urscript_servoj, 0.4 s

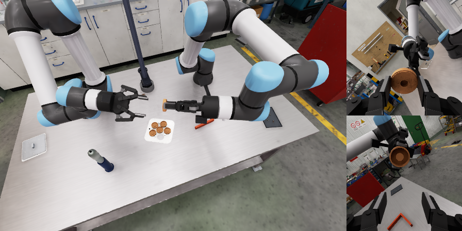R joints -1 2 133 207 25 15, 484 -77 379, 43 90 -12, 75 -43 -50, 55. L joints 4 30 62 2 20 -45, 550 21 420, -42 -91 0, -64 30 -71, 42. Camera 871 -69 829, -56 16 -81, 33 94 -4
servoj([-0.0201, 0.0275, 2.3209, 3.6208, 0.4371, 0.2679]) # right
rq_move(90) # right
servoj([0.0781, 0.5177, 1.0852, 0.0396, 0.3556, -0.7801]) # left
rq_move(129) # left

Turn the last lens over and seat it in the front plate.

servoj([-0.0201, 0.1216, 2.2019, 3.8580, 0.4164, 0.7200]) # right
rq_move(88) # right
servoj([0.0780, 0.5183, 1.0846, 0.0377, 0.3559, -0.7816]) # left
rq_move(165) # left
